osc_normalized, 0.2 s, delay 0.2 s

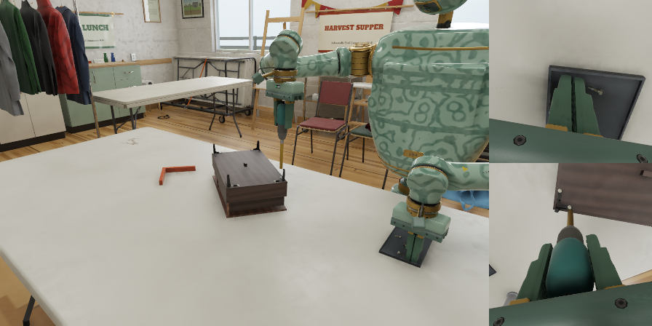R 489 -287 275, 1 -1 -100, -23 -97 0, 34. L 513 117 15, 0 0 -100, -8 -100 0, 2. Base. Camera 1269 240 515, -70 -61 -36, -65 76 -1

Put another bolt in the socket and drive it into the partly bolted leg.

[-0.005, 0.009, 0.050, 0.019, 0.000, -0.026, 1.00, -0.005, -0.038, 0.071, -0.030, -0.007, 0.042, 1.00, 0.000, 0.000, 0.000]
